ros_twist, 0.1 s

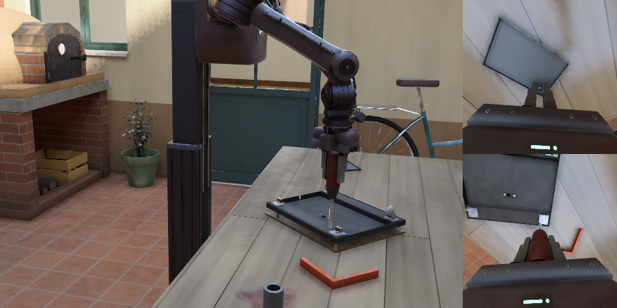R 417 -396 955, 1 1 -100, 85 -53 0, 35. L 386 444 786, 2 2 -100, -83 56 0, 11. Base. Camera 518 -1747 1367, -26 93 -26, 96 27 1

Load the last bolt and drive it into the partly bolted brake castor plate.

right_twist: {linear: {x: 0.000, y: -0.001, z: -0.003}, angular: {x: 0.00, y: 0.00, z: 0.00}}
right_gripper: {position: 0.000}
left_twist: {linear: {x: -0.003, y: 0.006, z: -0.027}, angular: {x: 0.00, y: 0.00, z: 0.00}}
left_gripper: {position: 0.011}
cmd_vel: {linear: {x: 0.000, y: 0.000}, angular: {z: 0.00}}
